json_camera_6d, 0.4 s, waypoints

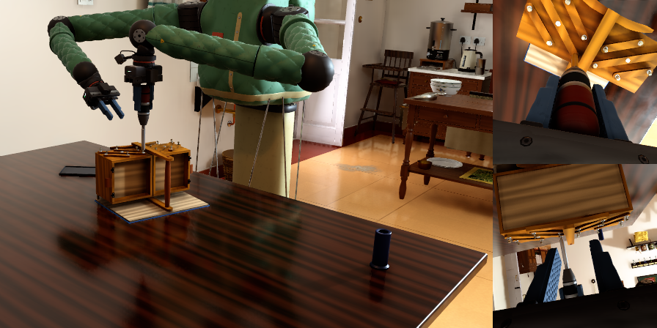R -436 -162 1953, 58 72 -39, 68 -16 71, 33. L -308 -173 1756, -6 96 27, 60 -18 78, 35. Camera 631, 5 -96 -27
{"right": {"position": [-0.436, -0.162, 1.953], "rotation": [-0.449, 0.676, 0.584, 0.681, -0.164, 0.714], "gripper": 0.033}, "left": {"position": [-0.308, -0.173, 1.756], "rotation": [-0.795, -0.209, 0.569, 0.603, -0.181, 0.777], "gripper": 0.035}}

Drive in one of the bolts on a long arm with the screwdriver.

{"right": {"position": [-0.436, -0.163, 1.953], "rotation": [-0.454, 0.673, 0.584, 0.674, -0.168, 0.719], "gripper": 0.033}, "left": {"position": [-0.308, -0.170, 1.758], "rotation": [-0.796, -0.203, 0.571, 0.603, -0.188, 0.775], "gripper": 0.025}}
